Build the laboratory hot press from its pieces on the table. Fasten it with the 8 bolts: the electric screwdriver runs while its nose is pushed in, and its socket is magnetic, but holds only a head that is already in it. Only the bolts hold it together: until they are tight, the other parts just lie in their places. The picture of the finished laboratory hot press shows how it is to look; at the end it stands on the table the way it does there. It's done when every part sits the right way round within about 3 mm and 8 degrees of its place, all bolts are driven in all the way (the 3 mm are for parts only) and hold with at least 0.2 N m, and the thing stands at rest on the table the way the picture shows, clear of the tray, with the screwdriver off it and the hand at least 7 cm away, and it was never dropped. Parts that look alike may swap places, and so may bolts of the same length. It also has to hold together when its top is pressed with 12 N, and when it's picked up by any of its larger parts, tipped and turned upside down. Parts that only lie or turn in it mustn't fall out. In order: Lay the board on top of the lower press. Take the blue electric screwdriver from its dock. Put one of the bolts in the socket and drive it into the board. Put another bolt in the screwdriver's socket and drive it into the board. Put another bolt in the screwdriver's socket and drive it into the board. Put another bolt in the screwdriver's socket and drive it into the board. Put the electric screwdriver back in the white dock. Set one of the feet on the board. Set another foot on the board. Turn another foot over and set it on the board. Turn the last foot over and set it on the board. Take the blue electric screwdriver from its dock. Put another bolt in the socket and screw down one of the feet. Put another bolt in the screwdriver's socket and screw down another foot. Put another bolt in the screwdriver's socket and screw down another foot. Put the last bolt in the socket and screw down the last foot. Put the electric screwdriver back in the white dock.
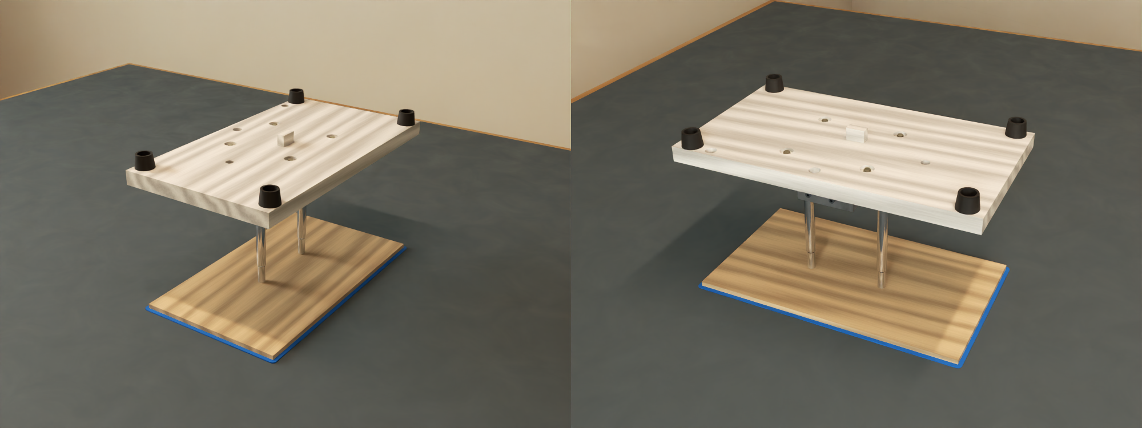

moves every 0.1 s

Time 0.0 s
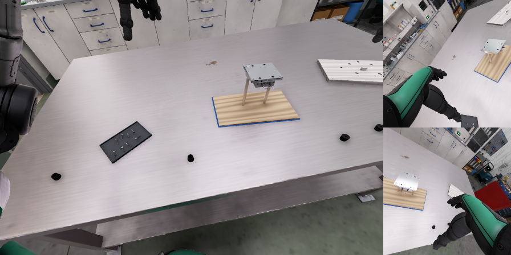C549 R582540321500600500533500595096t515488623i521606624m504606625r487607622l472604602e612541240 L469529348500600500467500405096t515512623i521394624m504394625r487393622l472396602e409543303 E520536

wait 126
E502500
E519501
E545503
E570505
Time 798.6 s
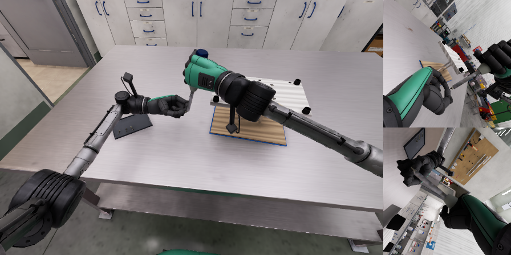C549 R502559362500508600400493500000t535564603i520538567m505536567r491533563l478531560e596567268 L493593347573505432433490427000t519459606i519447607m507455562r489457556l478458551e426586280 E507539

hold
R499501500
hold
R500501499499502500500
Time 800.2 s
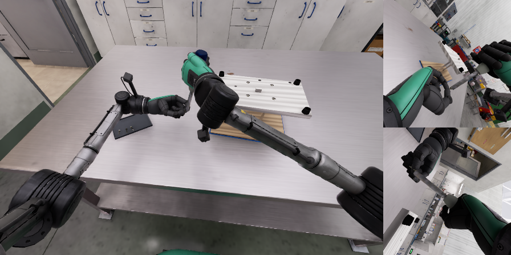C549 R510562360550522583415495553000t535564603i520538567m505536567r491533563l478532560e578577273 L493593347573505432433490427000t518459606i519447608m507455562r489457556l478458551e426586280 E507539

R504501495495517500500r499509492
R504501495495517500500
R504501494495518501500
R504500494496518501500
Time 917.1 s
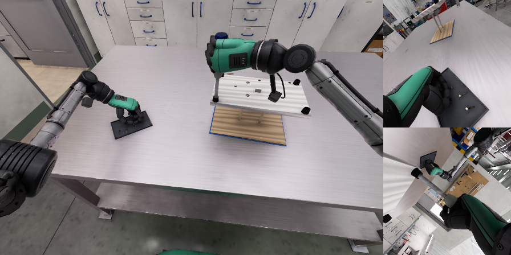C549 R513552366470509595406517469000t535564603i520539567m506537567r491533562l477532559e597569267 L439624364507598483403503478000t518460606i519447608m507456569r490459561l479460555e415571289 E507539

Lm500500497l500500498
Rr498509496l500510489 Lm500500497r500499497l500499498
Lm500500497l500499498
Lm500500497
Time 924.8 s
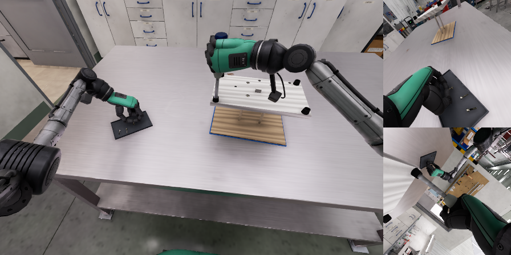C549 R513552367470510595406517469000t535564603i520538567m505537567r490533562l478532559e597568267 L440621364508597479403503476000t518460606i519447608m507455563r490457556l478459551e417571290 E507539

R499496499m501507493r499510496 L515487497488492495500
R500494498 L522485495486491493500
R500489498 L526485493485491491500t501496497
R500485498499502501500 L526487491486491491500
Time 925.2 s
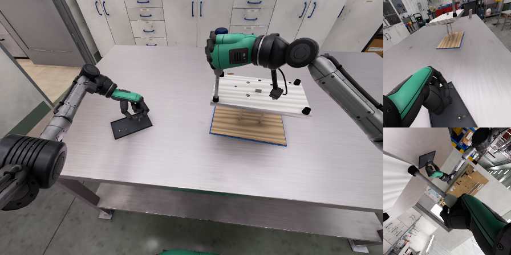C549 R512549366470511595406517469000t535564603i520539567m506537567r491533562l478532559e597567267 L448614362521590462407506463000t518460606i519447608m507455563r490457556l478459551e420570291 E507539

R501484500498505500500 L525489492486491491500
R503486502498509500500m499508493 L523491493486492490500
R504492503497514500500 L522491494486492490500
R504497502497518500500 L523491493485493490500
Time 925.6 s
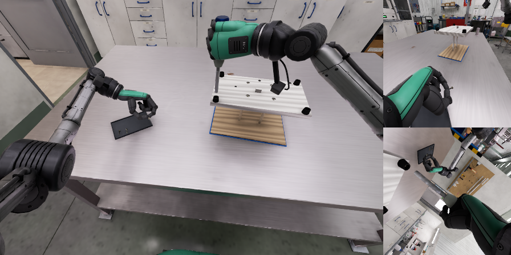C549 R514544367482513598403516480000t535564603i520539567m506537567r491533562l478532559e597565269 L459610358538577449414509450000t518460606i519447607m507455563r490457556l478459551e423573291 E507539

R504498501497519501500 L522490493485493490500
R503499500497519502500m500508494 L522490493484494491500
R502500499497520502500 L522490494484494492500
R501502498497520502500 L524491493484495492500
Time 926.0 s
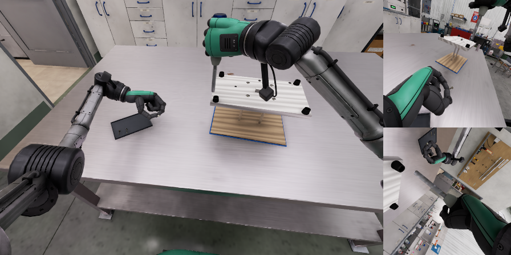C549 R516544368509517598401514507000t535564603i520539567m506537567r491533562l478532559e591569271 L469605355552558437420507440000t518460606i519447607m507455563r490457556l478459551e427576290 E507539

R500503497497520502500 L523491493483495492500
R499504496497520502500 L524491493483495493500
R498505494497520502500 L524491492483495494500
R497505493497519502500 L524490491483494493500
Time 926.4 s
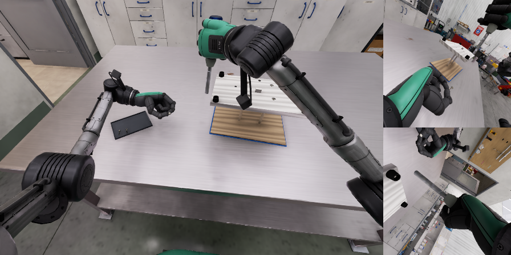C549 R517546366536521591407511534000t535564603i520539567m506537567r491533562l478532559e581573274 L480600352562535430425499434000t518460606i519447607m507455563r490457556l478459551e432580287 E507539

R496506492498519502500 L524490492484494493500e506517487
R495507492498520502500 L523491492485494493500e502515487
R495508491498520502500e476501508 L520493493487495493500
R496507490498519503500i501507489e481494509 L515494494490495494500
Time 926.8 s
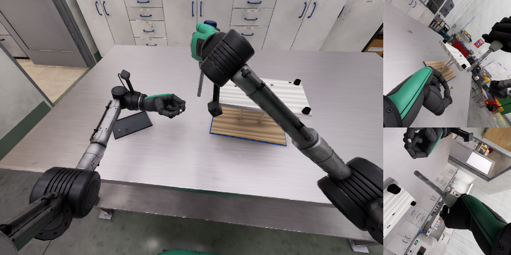C549 R517549363556525579418509556000t535564603i520539567m506537567r491533562l478532559e571575277 L489596349569516430430492429000t518460606i519447607m507455563r490457556l478459551e434586282 E507539

R498508489498519503500 L511495495493496495500e500509490
R499507489499519503500 L507497497496497497500
R498507488499519503500 L503499498
R498507488499519503500 L501499500500500499500
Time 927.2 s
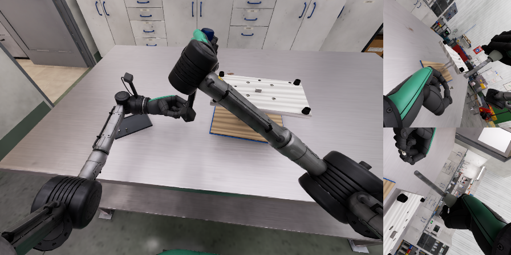C549 R517553358576529558438507578000t535564603i520539567m506537567r491533562l478532559e562574280 L493594348574505432433489426000t518460606i519447607m507455563r490457556l478459551e434589279 E507539

R499507487499520503500l499509489
R499507488500518503500
R500506489500515503500m499507493
R500506491500512502500
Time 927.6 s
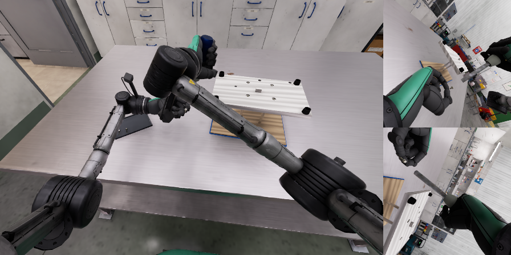C549 R517556352587532537460504592000t535564603i520539566m505537567r491533562l478532559e553573281 L493594348573505432433490427000t518460606i519447607m507455563r490457556l478459551e434589279 E507539

R499507494500508501500e494496502
R498508497499505501500
R498508499e502496503
R497507499 L500500499
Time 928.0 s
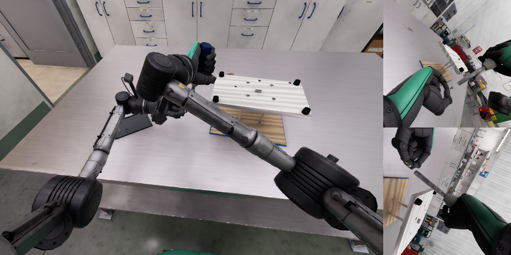C549 R517560350590533529468504595000t535564603i520539566m505537567r491533562l478532559e552572282 L493594348573505432433490427000t518460606i519447607m507455563r490457556l478459551e434589279 E507539

R499503500
Rl500510488
Rr498509496
R500499499501500501500m500508494
Ri500508490
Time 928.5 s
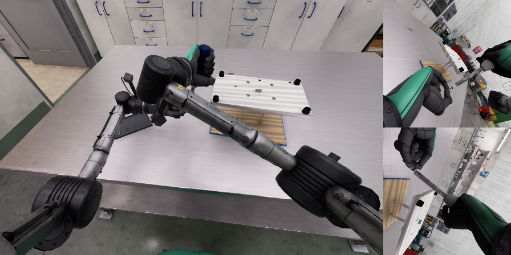C549 R517560350590533529468504595000t535564603i520539566m505537567r490533561l478532559e552572282 L493594347573505432433490427000t518460606i519447607m507455563r490457556l478459551e434589279 E507539

hold
hold
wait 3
Rr499510496l500510489 Li501503498
hold
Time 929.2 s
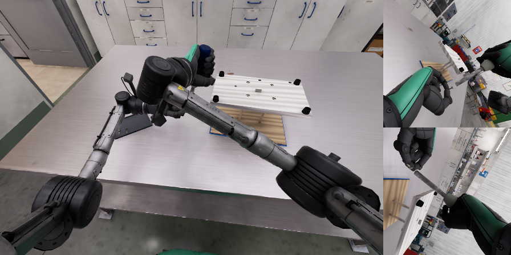C549 R517560350590533529468503595000t535564603i520539567m505537567r491533561l478532559e552572282 L493594347573505432433490427000t518460606i520447607m507455563r490457556l478459551e434589279 E507539

Ri500507489
hold
Lt500495497i500504498
hold
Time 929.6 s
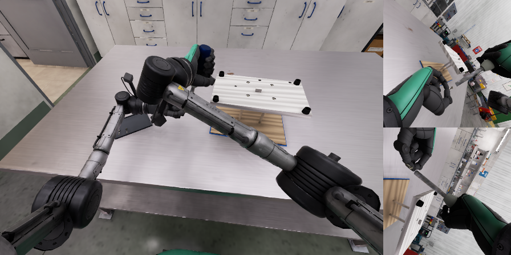C549 R517560350590533529468503595000t535564603i520539567m505537567r491533561l478532559e552572282 L493594347573505432433490427000t518460606i519447607m507455563r490457556l478459551e434589279 E507539

hold
hold
hold
hold
Rl499510489
hold
hold
hold
Ri501507489
hold
Rm500507493
Rr499510497
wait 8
R499501500i500507488
R498503499
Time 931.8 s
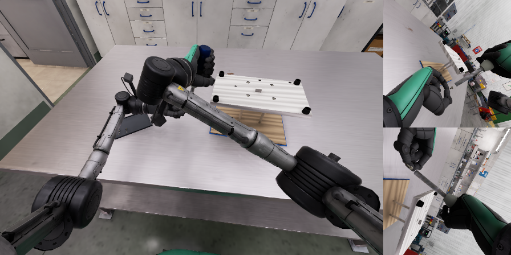C549 R516561350590533529468503595000t535564603i520539566m506537567r491533562l478532559e552572282 L493594347573505432433490427000t518460606i519447607m507455563r490457556l478459551e434589279 E507539

R497504499r498509496
R497503499m500508494
R498502499
R499501499
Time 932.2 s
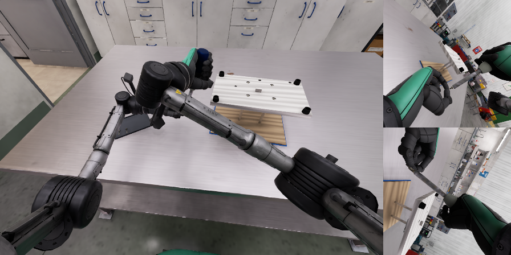C549 R515563350590533529468503595000t535564603i520539566m506537567r490533561l478532559e551573281 L493594347573505432433490427000t518460606i519447607m507455563r490457556l478459551e434589279 E507539

R500501500
R500501500i500507489
R499500500500498500500
R499500500501497500500
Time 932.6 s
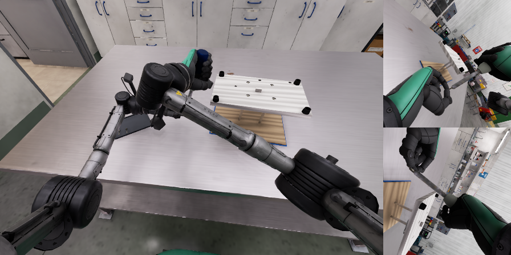C549 R515563350589533531466503594000t535564603i520539567m506537567r490533561l478532559e552573281 L493594347573505432433490427000t518460605i519447607m507455563r490457556l478459551e434589279 E507539

R500499501501495500500
R500499503502493500500
R499499503503490500500l500510488
R498499504503488500500r499510496
